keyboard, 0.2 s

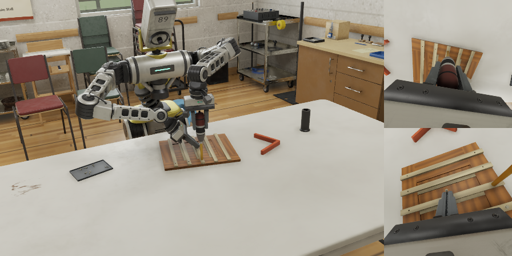R -16 702 1451, 71 70 3, 6 -1 -100, 2. L 4 568 1342, 1 100 0, -99 0 -14, 36. Base. Camera 734, -2 39 92, 100 5 0

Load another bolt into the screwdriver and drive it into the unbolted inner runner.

R> x2 L> x36
